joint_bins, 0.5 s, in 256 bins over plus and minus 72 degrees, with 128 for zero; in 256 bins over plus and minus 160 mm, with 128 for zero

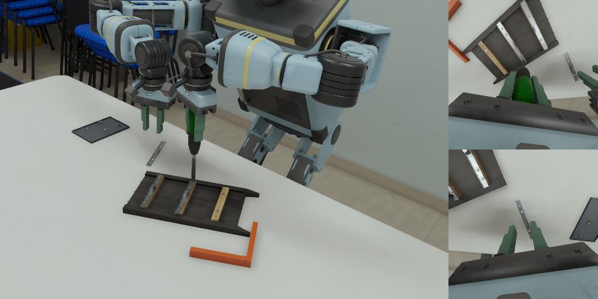R joints 123 35 -94 113 -90 87 -122, 455 -124 862, -1 0 -100, 36 -93 0, 30. L joints 130 22 -92 99 98 -91 58, 487 55 927, 0 1 -100, -33 -94 -1, 31. Torso joints 349. Base. Camera 1243 707 1461, -70 -51 -50, -63 77 8

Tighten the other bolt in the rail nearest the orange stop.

128 128 128 128 128 128 128 69 127 128 128 128 127 129 128 0 128 128 128 128
